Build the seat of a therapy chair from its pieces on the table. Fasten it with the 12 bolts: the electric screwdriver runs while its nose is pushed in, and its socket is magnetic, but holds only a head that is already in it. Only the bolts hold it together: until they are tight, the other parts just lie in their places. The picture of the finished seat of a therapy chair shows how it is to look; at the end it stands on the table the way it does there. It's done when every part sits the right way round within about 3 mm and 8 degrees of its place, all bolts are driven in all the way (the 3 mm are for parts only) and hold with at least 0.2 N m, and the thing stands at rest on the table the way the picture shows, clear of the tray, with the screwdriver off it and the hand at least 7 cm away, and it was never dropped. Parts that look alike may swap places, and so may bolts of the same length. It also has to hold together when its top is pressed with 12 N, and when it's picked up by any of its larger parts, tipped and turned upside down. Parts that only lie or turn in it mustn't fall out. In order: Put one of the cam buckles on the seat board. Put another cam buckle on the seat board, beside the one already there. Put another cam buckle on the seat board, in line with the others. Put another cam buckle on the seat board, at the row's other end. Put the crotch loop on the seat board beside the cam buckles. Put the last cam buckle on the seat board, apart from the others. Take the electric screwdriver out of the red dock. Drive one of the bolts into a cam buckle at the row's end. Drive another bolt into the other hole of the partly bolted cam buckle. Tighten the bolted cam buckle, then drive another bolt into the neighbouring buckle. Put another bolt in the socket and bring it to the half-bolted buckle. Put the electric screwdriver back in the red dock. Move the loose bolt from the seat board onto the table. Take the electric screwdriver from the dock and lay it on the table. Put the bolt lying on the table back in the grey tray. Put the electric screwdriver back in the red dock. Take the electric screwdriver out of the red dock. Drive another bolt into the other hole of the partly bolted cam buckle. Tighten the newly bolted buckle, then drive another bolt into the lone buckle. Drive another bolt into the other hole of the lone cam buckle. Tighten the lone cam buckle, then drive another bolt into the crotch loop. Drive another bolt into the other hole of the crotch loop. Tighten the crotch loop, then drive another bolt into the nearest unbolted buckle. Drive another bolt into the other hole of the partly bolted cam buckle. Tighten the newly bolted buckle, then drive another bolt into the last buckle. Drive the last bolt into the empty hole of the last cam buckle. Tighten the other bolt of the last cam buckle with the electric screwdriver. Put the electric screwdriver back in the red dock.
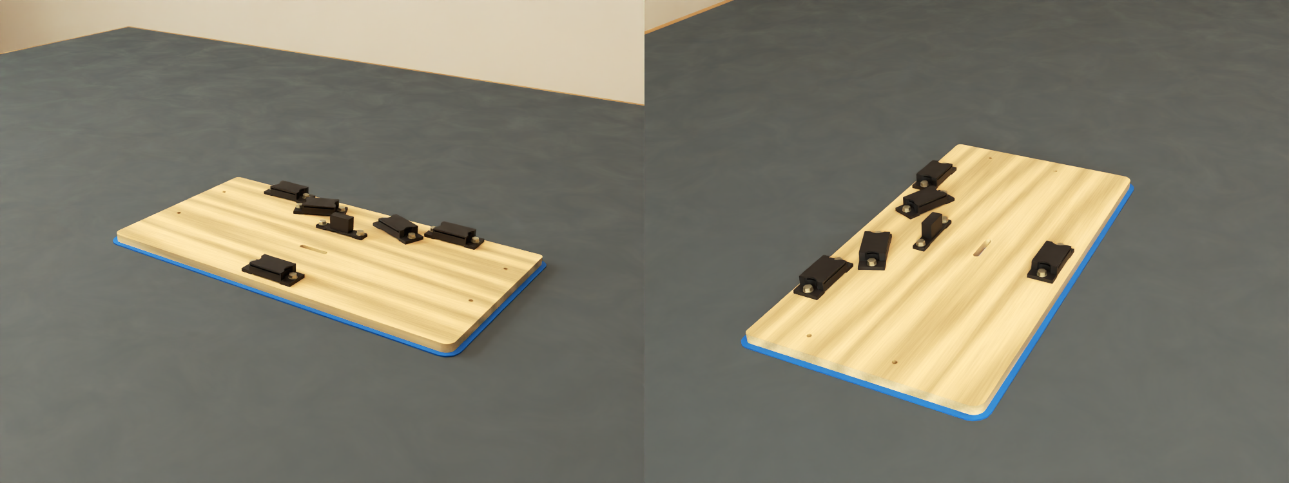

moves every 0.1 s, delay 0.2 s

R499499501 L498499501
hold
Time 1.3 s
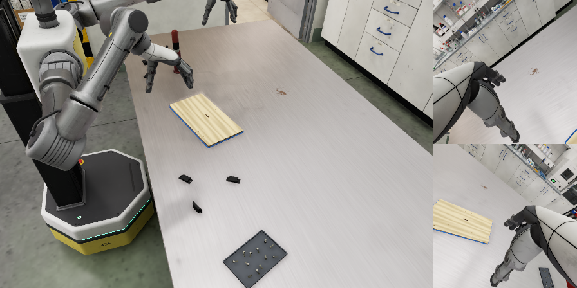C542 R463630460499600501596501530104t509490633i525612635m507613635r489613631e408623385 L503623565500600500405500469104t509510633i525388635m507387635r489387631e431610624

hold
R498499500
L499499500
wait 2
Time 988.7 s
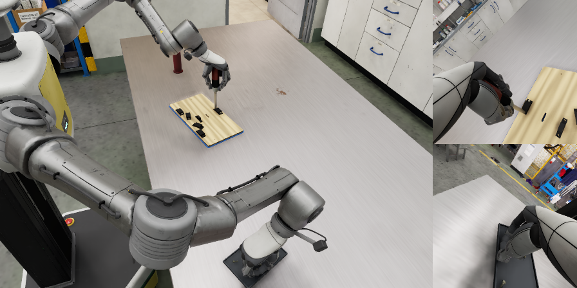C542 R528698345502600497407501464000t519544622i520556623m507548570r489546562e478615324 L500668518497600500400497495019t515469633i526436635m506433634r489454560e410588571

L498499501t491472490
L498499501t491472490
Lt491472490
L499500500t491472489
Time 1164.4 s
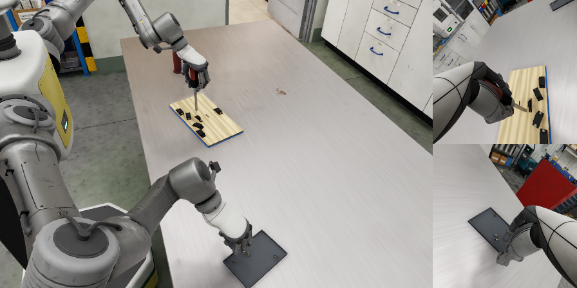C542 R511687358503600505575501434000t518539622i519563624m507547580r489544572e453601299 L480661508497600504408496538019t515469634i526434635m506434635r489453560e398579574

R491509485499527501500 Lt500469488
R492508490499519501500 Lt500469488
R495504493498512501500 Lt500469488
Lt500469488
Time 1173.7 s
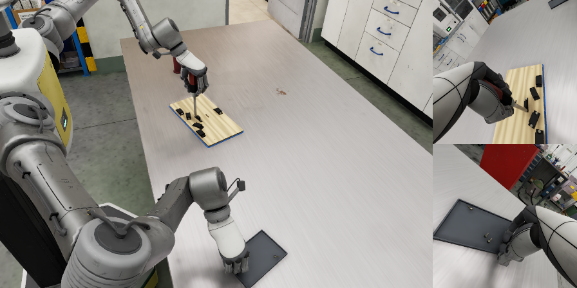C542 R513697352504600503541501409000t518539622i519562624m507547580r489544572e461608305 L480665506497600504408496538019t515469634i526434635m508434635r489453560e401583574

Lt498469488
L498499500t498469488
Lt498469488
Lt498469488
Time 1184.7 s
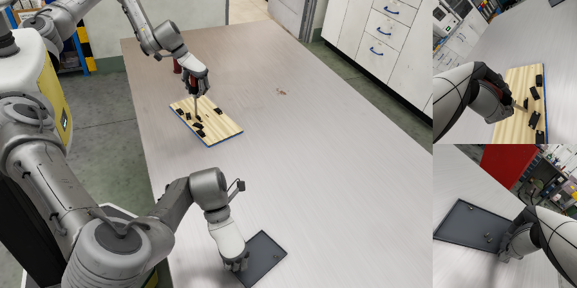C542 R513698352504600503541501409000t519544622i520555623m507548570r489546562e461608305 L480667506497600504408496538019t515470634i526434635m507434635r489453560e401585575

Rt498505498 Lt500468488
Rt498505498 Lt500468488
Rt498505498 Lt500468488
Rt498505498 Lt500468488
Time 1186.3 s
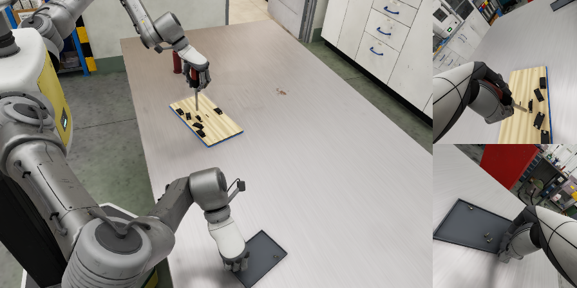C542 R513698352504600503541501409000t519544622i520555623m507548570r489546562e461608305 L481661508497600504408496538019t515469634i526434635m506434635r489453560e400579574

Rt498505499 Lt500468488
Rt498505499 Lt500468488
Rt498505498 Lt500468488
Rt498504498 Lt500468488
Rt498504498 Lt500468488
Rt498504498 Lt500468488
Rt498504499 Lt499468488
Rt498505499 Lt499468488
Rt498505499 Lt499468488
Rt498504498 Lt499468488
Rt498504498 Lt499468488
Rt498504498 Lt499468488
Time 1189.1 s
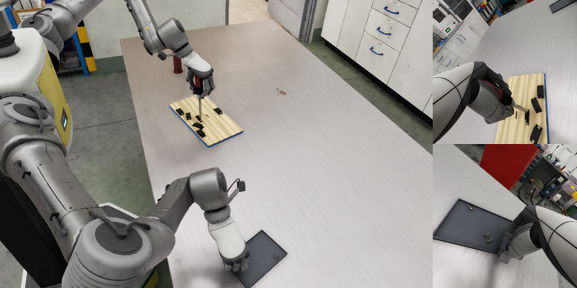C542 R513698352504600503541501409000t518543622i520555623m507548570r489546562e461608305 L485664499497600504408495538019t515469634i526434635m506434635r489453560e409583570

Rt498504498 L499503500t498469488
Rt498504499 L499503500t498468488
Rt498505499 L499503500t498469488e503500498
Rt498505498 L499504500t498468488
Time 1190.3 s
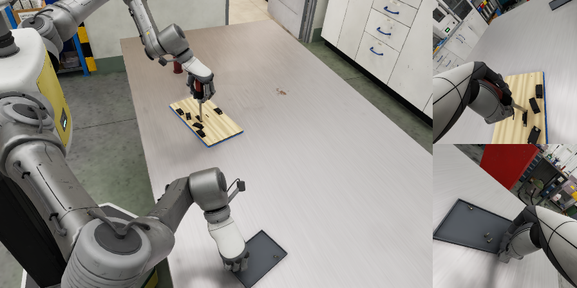C542 R513697352504600503541501409000t519544622i520555623m507548570r489546562e461608305 L485668498497600505408496538019t515470634i526434634m507435635r489453560e410585570

Rt498504499 L499505500t498468488
Rt498505499 Lt498468488i497514495
Rt498505499 Lt498468488
Rt498504498 Lt498468488
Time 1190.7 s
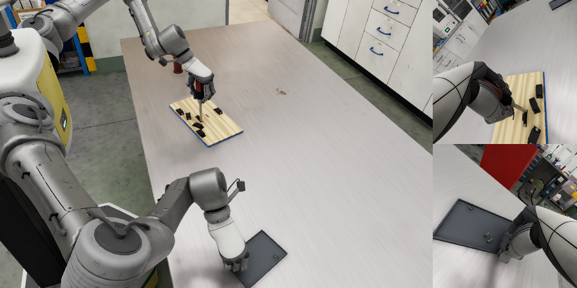C542 R513698352504600503541501409000t518543622i520555623m507548570r489546562e461608305 L485668498497600505408496538019t515470634i526434634m507435635r489453560e411585570

Rt498504498 Lt498468488
Rt498504498 Lt498468488
Rt498504499 Lt498468488
Rt498505499 Lt498468488
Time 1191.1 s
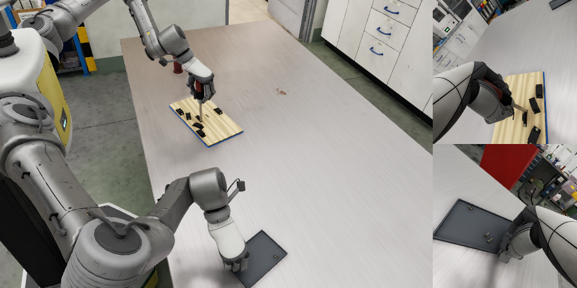C542 R513698352504600503541501409000t518543622i520555623m507548570r489546562e461608305 L485668498497600505408496538019t515470634i525434634m507435635r489453560e411585570

Rt498505499 Lt498468488
Rt498504498 Lt498468488
Rt498504498 Lt497468488
Rt498504498 Lt497468488
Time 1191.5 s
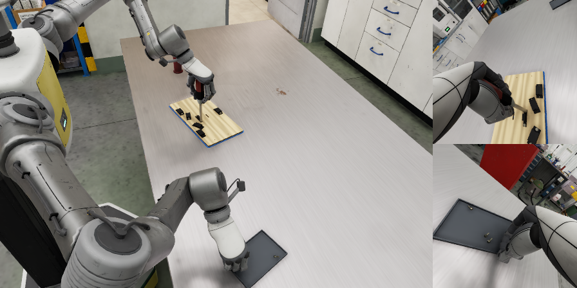C542 R513697352504600503541501409000t519544622i520555623m507548570r489546562e461608305 L485668499497600505408496538019t515470634i525434634m507435635r489453560e411585570

Rt498504499 Lt497468488
Rt498505499 Lt497468488
Rt498504499 Lt497468488
Rt498504498 Lt497468488
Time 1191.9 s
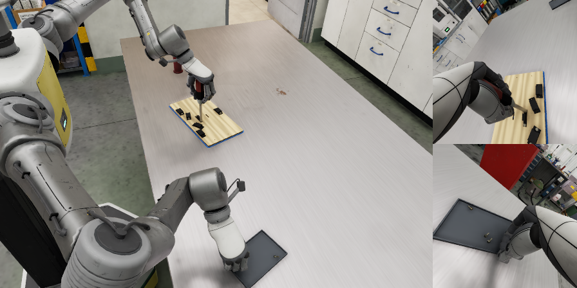C542 R513698352504600503541501409000t518543622i520555623m507548570r489546562e461608305 L485668498497600505408496538019t515470634i525434634m507435635r489453560e411585570

Rt498504498 Lt497468488
Rt498504498 Lt497468488
Rt498504499 Lt497468488
Rt498505499 Lt497468488
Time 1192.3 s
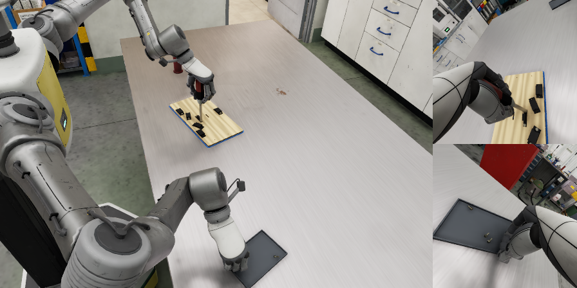C542 R513698352504600503541501409000t518543622i520555623m507548570r489546562e461608305 L485668498497600505408496538019t515470634i525434634m507435635r489453560e411585570

Rt498505499 L498501500t497468488
Rt498504498 L498499500t497468488
Rt498504498 L499498500t497468488
Rt498504498 L499499500t497468488
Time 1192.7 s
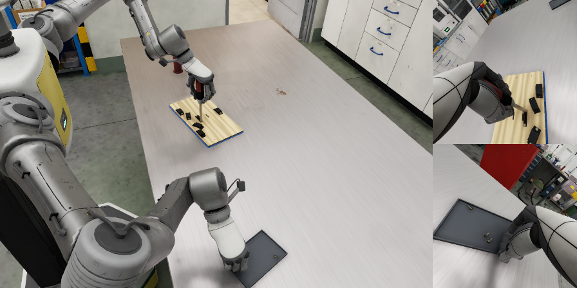C542 R513697352504600503541501409000t519544622i520555623m507548570r489546562e461608305 L485668499497600505408496538019t515470634i525434635m507434635r489453560e410585570

Rt498504499 Lt497468488
Rt498505499 Lt497468488
Rt498505499 Lt496468488
Rt498504498 Lt496468488
Rt498504498 Lt496468488
Rt498504498 Lt496468488
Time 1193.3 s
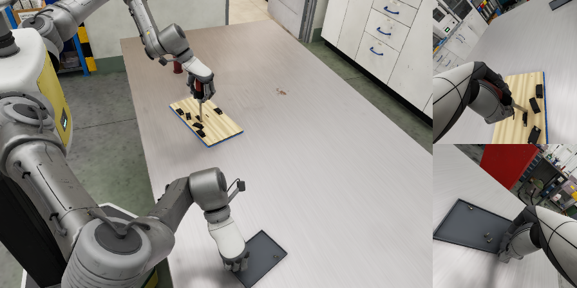C542 R513698352504600503541501409000t519543622i520555623m507548570r489546562e461608305 L485668499497600505408496538019t515470634i525434635m507434635r489453560e410585570

Rt498504499 Lt496468488
Rt498504499 Lt496468488
Rt498504499 Lt496468488
Rt498504498 Lt496468488
Rt498504498 Lt496468488
Rt498504498 Lt496468488
Rt498505499 Lt496468488
Rt498505499 Lt496468488
Rt498505499 Lt496468488
Rt498504498 Lt496468488
Rt498504498 Lt496468488
Rt498504498 Lt496468488
Rt498504498 Lt495468488
Rt498504499 L499499500t495468488
Rt498505499 L499491500t495468488
Rt498505499 L499478499t495468488
Rt498504498 L500477499t495468488
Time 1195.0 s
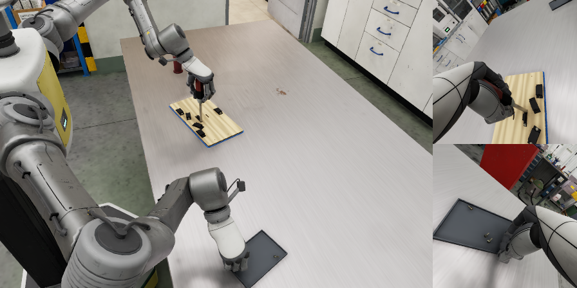C542 R513698352504600503541501409000t519543622i520555623m507548570r489546562e461608305 L485667499497600504408496538019t515470634i525434635m507434635r489453560e410584570

Rt498504498 L503488499t495468488
Rt498504498 L504497499t495468488
Rt498504499 Lt495468488
Rt498505499 Lt495468488
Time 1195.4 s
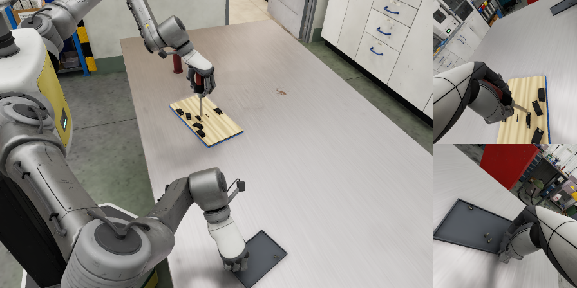C542 R513698352504600503541501409000t518543622i520555623m507548570r489546562e461608305 L487661498497600504408496538019t515470634i525434635m507434635r489453560e410580569

Rt498505499 Lt495468488
Rt498504498 Lt495468488
Rt498504498 Lt495468488
Rt498504498 Lt495468488
Rt498504499 Lt495468488
Rt498505499 Lt495468488
Rt498504499 Lt495468488
Rt498504498 Lt495468488
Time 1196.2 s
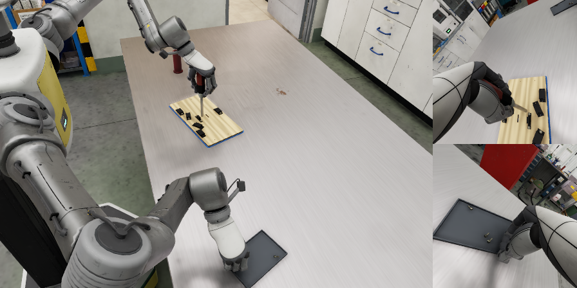C542 R513698352504600503541501409000t518543622i520555623m507548570r489546562e461608305 L487661498497600504408496538019t515470634i525434635m507434635r489453560e410580569

Rt498504498 Lt495468488
Rt498504498 Lt494468488
Rt498504499 Lt494468488
Rt498505499 Lt494468488
Rt498505499 L499498500t494468488
Rt498504498 Lt494468488
Rt498504498 Lt494468488
Rt498504498 Lt494468488
Rt498504499 Lt494468488
Rt498505499 Lt494468488
Rt498505499 Lt494468488
Rt498504498 Lt494468488
Rt498504498 Lt494468488
Rt498504498 Lt494468488
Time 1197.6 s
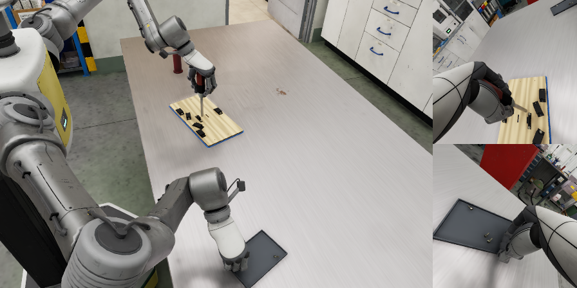C542 R513698352504600503541501409000t519543622i520555623m507548570r489546562e461608305 L487661498497600504408496538019t515470634i525434635m507434635r489453560e410580569

Rt498504499 Lt494468488
Rt498505499 Lt494468488
Rt498504499 Lt494468488
Rt498504498 Lt494468488
Rt498504498 Lt493468488
Rt498504498 Lt493468488
Rt498504499 Lt493468488
Rt498505499 Lt493468488
Rt498505499 Lt493468488
Rt498504498 Lt493468488
Rt498504498 Lt493468488
Rt498504498 Lt493468488i498514495
Rt498504499 Lt493468488
Rt498505499 Lt493468488
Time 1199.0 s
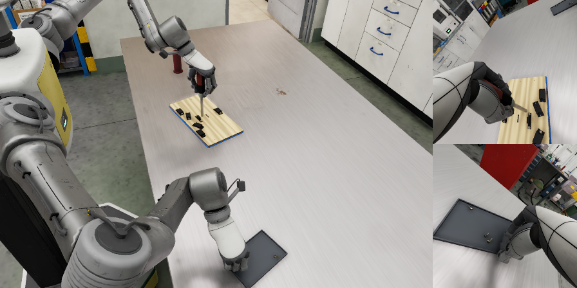C542 R513698352504600503541501409000t518543622i520555623m507548570r489546562e461608305 L487661498497600504408496538019t515470634i526434635m507434635r489453560e410580569

Rt498505499 Lt493468488
Rt498504498 Lt493468488
Rt498504498 Lt493468488
Rt498504498 Lt493468488
Rt498504499 Lt493468488
Rt498505499 Lt493468488
Rt498504499 Lt493468488
Rt498504498 Lt493468488
Rt498504498 Lt493468488
Rt498504498 Lt493468488
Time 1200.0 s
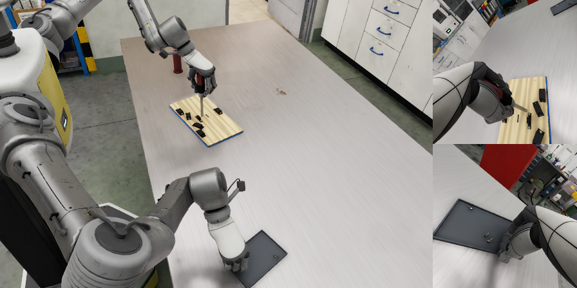C542 R513698352504600503541501409000t519544622i520555623m507548570r489546562e461608305 L487661498497600504408496538019t515470634i526434635m507434635r489453560e410580569

Rt498504499 Lt493468488
Rt498505499 Lt493468488
Rt498505499 Lt493468488
Rt498504498 Lt493468488
Rt498504498 Lt493468488
Rt498504498 Lt493468488m500511496
R499499500t498504499 Lt493468488
R499496500t498505499 Lt493468488
R500491501500499501500t498505498 Lt493469487
R501484504501494502500t498504498 Lt493469487
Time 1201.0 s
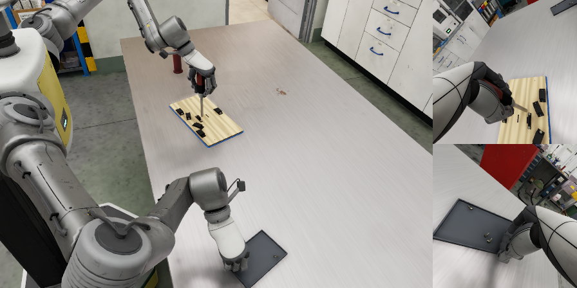C542 R513697352503600503541501409000t519544622i520555623m507548570r489546562e461608305 L487661498497600504408496538019t515470634i526434635m508434635r489453560e410580569

R502481508502487504500t498504498 Lt493469487
R504484512503480507500t498504498 Lt493469488
R506487515503475509500t498504498 Lt493469488
R507488517504472509500t498504498 Lt493468488
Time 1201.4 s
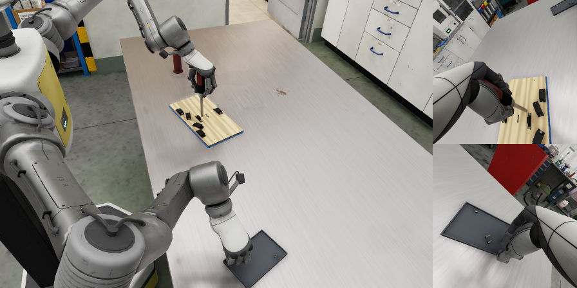C542 R514691355496600505557507418000t519544622i520555623m507548570r489546562e459604303 L487661498497600504408496538019t515470634i526434635m508434635r489453560e410580569

R507489517506472509500t498504498e497488499 Lt493468488
R507489517507472508500t498504498 Lt493468488
R507489517507472508500t498504498 Lt493468488m499511495
R507490517508472507500t498504498 Lt493468488
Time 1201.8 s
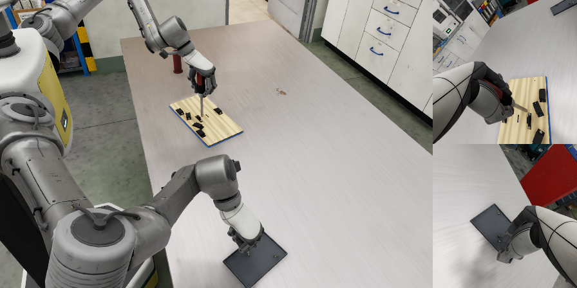C542 R516686363479598507584521450000t519544622i520555623m507548570r489546562e457599303 L487661498497600504408496538019t515470634i526434635m508434635r489453560e410580569

R507491517509472507500t498504498 Lt493468488
R506492518509472507500t498504498 Lt493468488
R505493520510472506500t498504498 Lt493468488
R504494521510472506500t498505498 Lt493468488
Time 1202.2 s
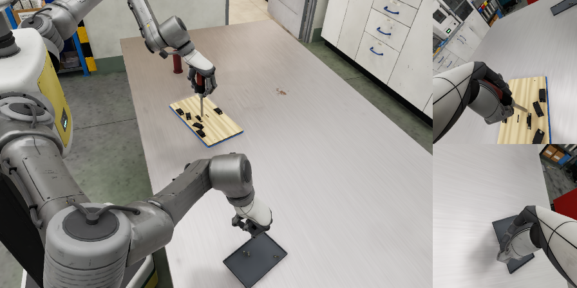C542 R519683370465594506593535492000t518543622i520555623m507548570r489546562e458597303 L487661498497600504408496538019t515470634i526434635m507434635r489453560e410580569

R504494521511472506500t498505498e513500511 Lt493468488
R504495520511472505500t498504498 Lt493469488
R503495519511473504500t498504498 Lt493469488
R502496520512473504500t498504498 Lt493468488
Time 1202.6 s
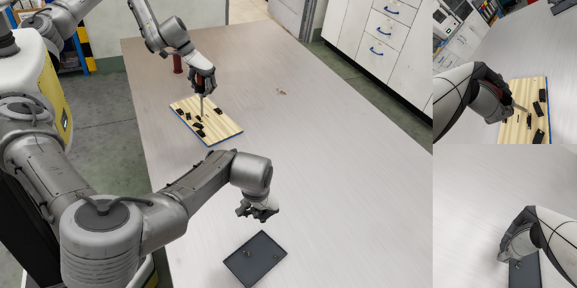C542 R521681378455589503584541537000t519544622i520555623m507548570r489546562e462597307 L487661498497600504408496538019t515470634i526434635m507434635r489453560e410580569

R502496520512472503500t498504498 Lt493468488
R502497520512472502500t498504498 Lt493468488
R502498520512473502500t498504498 Lt493469488
R501499520512473501500t498504498 Lt493469488
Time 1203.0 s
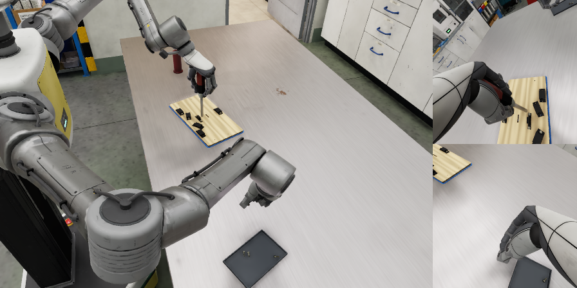C542 R522679387451587499558534574000t519543622i520555623m507548570r489546562e469602313 L487661498497600504408496538019t515470634i526434635m507434635r489453560e410580569

R500500520512472500500t498504498 Lt493469488
R499501520512472499500t498504498e520518527 Lt493468488
R499502520512472498500t498504498 Lt493468488
R498501520511472498500t498504498 Lt493469488
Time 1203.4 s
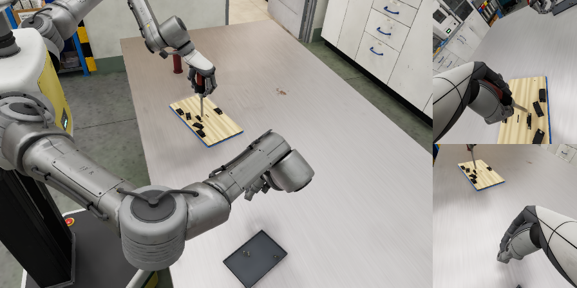C542 R523680395452588494522518596000t519543622i520555623m507548570r489546562e477610323 L487661498497600504408496538019t515470634i526434635m507434635r489453560e409580569

R498502520511473497500t498504498 Lt493469488
R498503519511473496500t498504498 Lt493469488
R497503517510474495500t498504498 Lt493469488
R496503516510475492500t498504498 Lt493469488
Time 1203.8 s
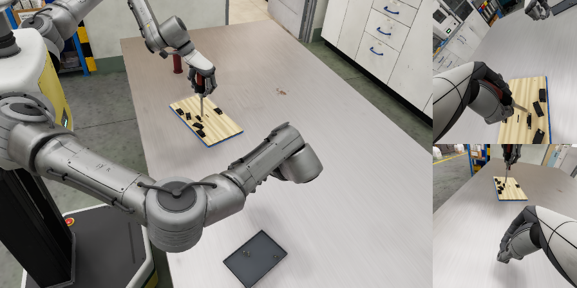C542 R524681404459591491481501598000t519543622i520555623m507548570r489546562e483618334 L487661498497600504408496538019t515470634i526434635m507434635r489453560e409580569

R496504515512476489500t498504499e506507516 L499498499t493469488
R495504514513477486500t498504499 L501495497499499501500t493469488
R495504513514479485500t498504498 L507490494498498502500t493469488
R495504510516481484500t498504498 L517485486495496504500t493469488
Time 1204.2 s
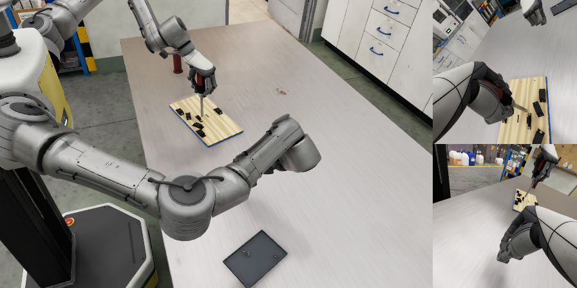C542 R523684411477597496446491583000t519544622i520555623m507548570r489546562e485621340 L487660498497600504407495538019t515470634i526434635m507434635r489453560e410579569

R495505508517482484500t498504498 L526483478493494506500t493469488e526486477
R496505508518484484500t498504498 L532483472491492508500t493469488
R496506508519485484500t498504498 L534485470490491509500t493469488
R495507507520487483500t498504498 L535487469489491508500t493469488
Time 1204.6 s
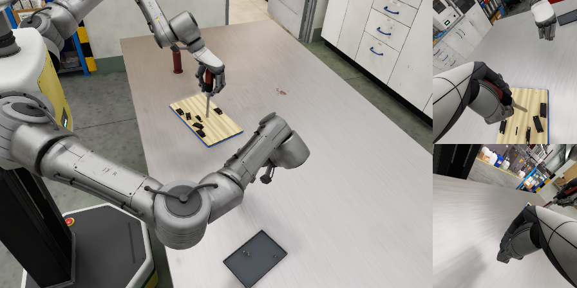C542 R523686416500598518423488562000t519544622i520555623m507548570r489546562e483626335 L497654489487599493405490530019t515470634i526434635m507434635r489453560e420574560

R495508507520491483500t498504498e486515481 L534490469488490507500t493469488
R494509508521495482500t498504498 L533494468488490507500t493469488e531511471
R494509509521499482500t498504498 L533497468488490507500t493469488
R495510508519501485500t498504499 L533500469488491506500t493469488
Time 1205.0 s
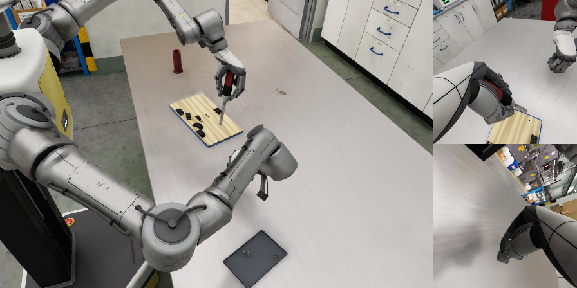C542 R522690421520586548412494547000t519544622i520555623m507548570r489546562e476632326 L513650474477593473404481519019t515470634i526434635m507434635r489453560e433576548

R496511507515501488500t498504499 L531504471488491505500t493469488
R497511505509500493500t498504499 L528509472488491505500t493469488e523524474
R498509503504500497500t498504498 L522513474490492504500t493469488
R499506501t498504498 L511518477494495502500t493469488
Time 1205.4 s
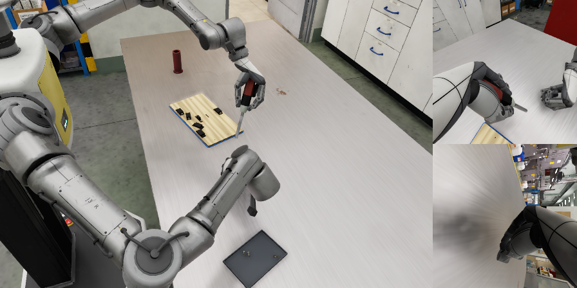C542 R521694424534568564412500547000t519544622i520555623m507548570r489546562e469641321 L527652459472584453404474511019t515470634i526434635m507434635r489453560e444585536

R498504500t498504498 L502521481497497500500t493469488
Rt498504499 L496520485t493469488
Rt498504499 L494517488t493469488
Rt498504499 L494511492t493469488
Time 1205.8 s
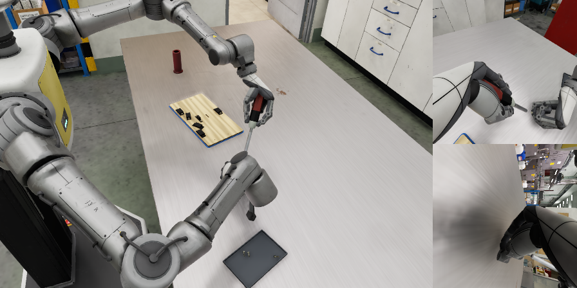C542 R521696425535567565412500547000t519544622i520555623m507548570r489546562e468642321 L530661449472580446404472508019t515470634i526434635m507434635r489453560e449591530

Rt498503498i501496498 L496505497t493469488
Rt498503498 L497501500t493469488
Rt498503498 L498499500t493469488
Rt498504499 Lt493469488
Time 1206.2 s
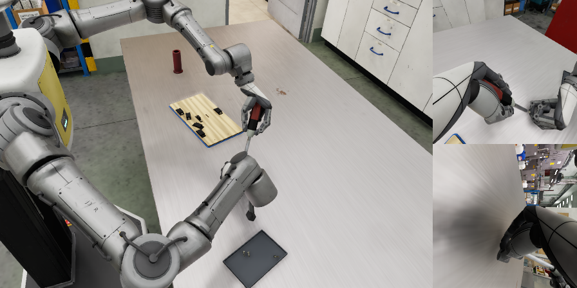C542 R521696425535567565412500547000t519544622i520555623m507548570r489546562e468642321 L529664447473580446404472507019t515470634i526434635m507434635r489453560e450593529

Rt498504499 Lt493469488
Rt498504498 Lt493469488
Rt498504498 Lt493469488
Rt498504498 Lt493469488
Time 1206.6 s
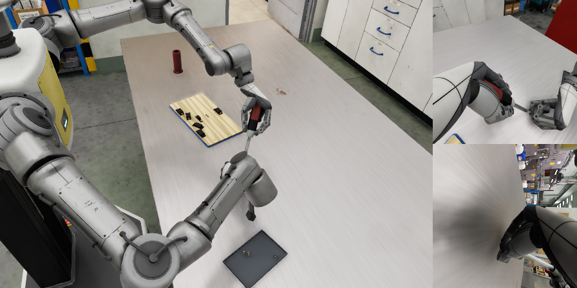C542 R521696425535567565412500547000t519544622i520555623m507548570r489546562e468642321 L529664447473580446404472507019t515470634i526434635m507434635r489453560e450593529

Rt498504499 Lt493469488
Rt498504499 Lt493469488
Rt498504498 Lt493469488m500512495
Rt498504498 Lt493469488
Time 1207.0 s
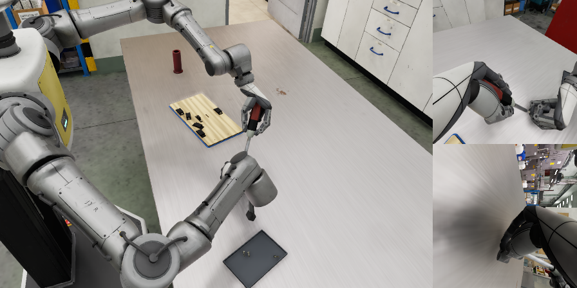C542 R521696425535567565412500547000t519544622i520555623m507548570r489546562e468642321 L529664447473580446404472507019t515470634i526434635m507434635r489453560e450593529

Rt498504498 Lt493469488
Rt498504499 Lt493469488m499511495
Rt498504499 Lt493469488
Rt498504498 Lt493469488
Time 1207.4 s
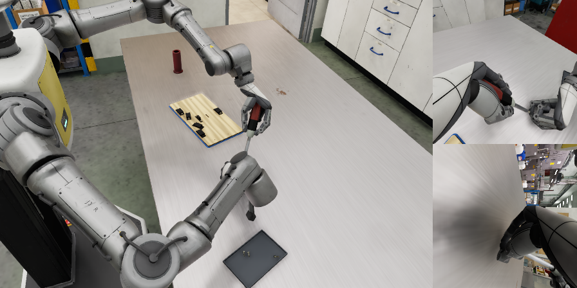C542 R521696425535567565412500547000t519544622i520555623m507548570r489546562e468642321 L529664447473580446404472507019t515470634i526434635m508434635r489453560e450593529

Rt498504498 Lt493469488
Rt498504498 Lt493469488
Rt498504499 Lt493469488
Rt498504499 Lt493469488
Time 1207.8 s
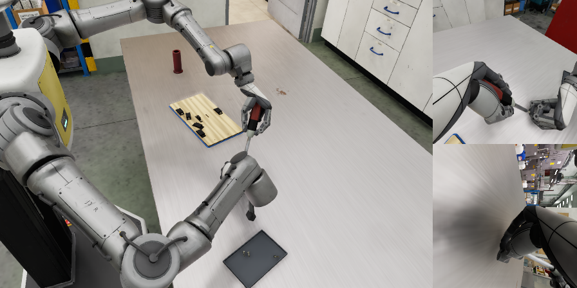C542 R521696425535567565412500547000t519544622i520555623m507548570r489546562e468642321 L529664447473580446404472507019t515470634i526434635m508434635r489453560e450593529

Rt498504498 Lt493469488
Rt498503498 Lt493469488
Rt498503498 Lt493469488
Rt498504499 Lt494469488
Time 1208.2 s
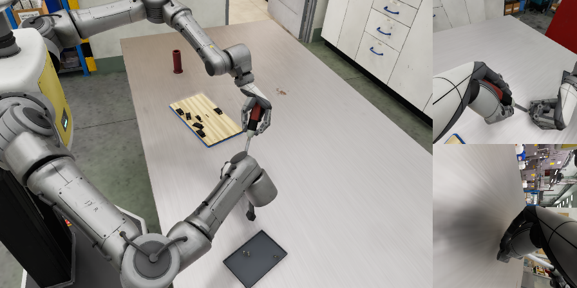C542 R521696425535567565412500547000t519544622i520555623m507548570r489546562e468642321 L529664447473580446404472507019t515470634i526434635m508434635r489453560e450593529

Rt498504499 Lt494469488
Rt498504498 Lt494469488
Rt498504498 Lt494469488
Rt498504498 Lt494469488
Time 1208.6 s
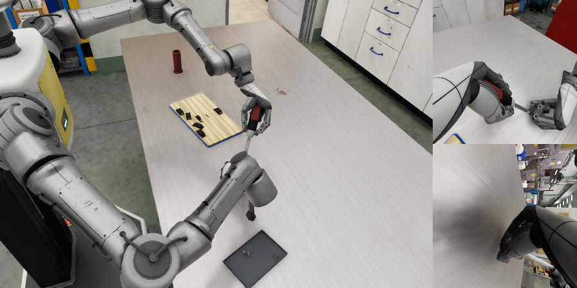C542 R521696425535567565412500547000t519544622i520555623m507548570r489546562e468642321 L529664447473580446404472507019t515470634i526434635m508434635r489453560e450593529

Rt498504499 Lt494469488
Rt498504499 Lt494469488
Rt498504499 Lt494469488
Rt498504498 Lt494469488m499512495
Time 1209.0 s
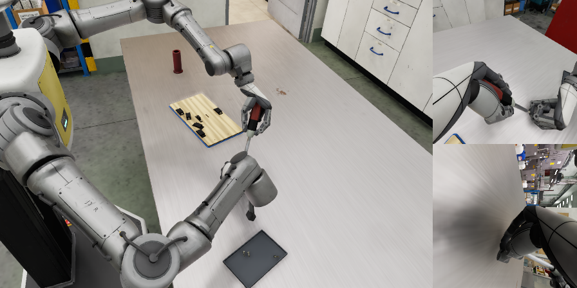C542 R521696425535567565412500547000t519544622i520555623m507548570r489546562e468642321 L529664447473580446404472507019t515470634i526434635m508434635r489453560e450593529

Rt498503498 Lt494469488
Rt498503498 Lt494469488
Rt498504499 Lt494469488
Rt498504499 Lt494469488
